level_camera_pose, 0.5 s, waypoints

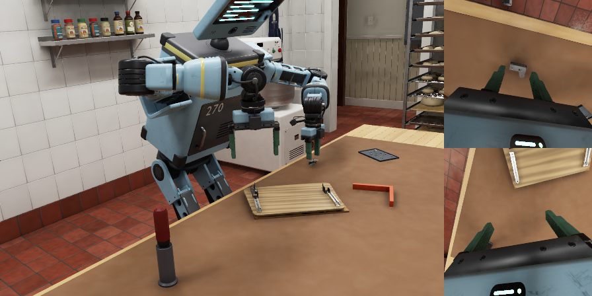R 72 360 1141, 0 100 1, 100 0 6, 110. L 346 550 1666, 0 100 0, 67 0 74, 53. Base. Camera 1352, -2 29 96, 100 6 0
R518590535500600501600500506110 L587637666500600500567500574053 B500500500

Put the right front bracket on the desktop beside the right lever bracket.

L586645667500600500567500574053
